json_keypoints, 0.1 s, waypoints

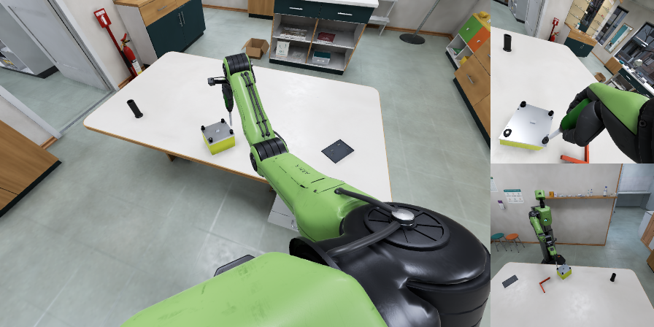R 721 -199 1033, 0 2 -100, 99 -15 0, 28, tips 15 24 124, 24 66 125, 7 67 126, -10 43 56. Base. Head -22 56. Camera 116 -27 1505, 52 -21 -83, -38 -93 0
{"arm": {"points": [721.3, -202.1, 1153.1, 697.4, -195.6, 1033.2, 745.0, -202.7, 1033.0], "thumb": [14.7, 23.8, 124.1], "index": [24.0, 66.4, 125.2], "middle": [6.6, 67.5, 125.6], "ring": [-9.9, 42.8, 55.6]}, "base": [0.0, 0.0, 0.000], "head": [-0.385, 0.977]}

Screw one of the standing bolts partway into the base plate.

{"arm": {"points": [724.8, -204.0, 1156.7, 707.1, -199.3, 1037.0, 740.3, -204.2, 1036.6], "thumb": [18.3, 55.5, 112.8], "index": [22.0, 50.2, 120.2], "middle": [5.9, 51.4, 118.7], "ring": [-9.9, 42.6, 55.9]}, "base": [0.3, 0.0, 0.001], "head": [-0.385, 0.975]}
